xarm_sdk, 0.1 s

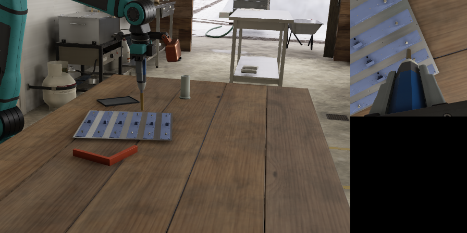R 658 -302 159, 3 11 -99, 25 96 11, 31. Base. Camera 712 -1942 502, 4 96 -29, 100 -3 3
arm.set_servo_cartesian([657.7, -301.8, 159.1, 173.6, -0.2, 165.2])
arm.set_gripper_position(241)
base.move(0.0, 0.0, 0.0)

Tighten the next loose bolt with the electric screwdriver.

arm.set_servo_cartesian([651.1, -290.2, 160.7, 179.4, 0.0, 165.2])
arm.set_gripper_position(0)
base.move(-0.1, -0.2, 0.0)
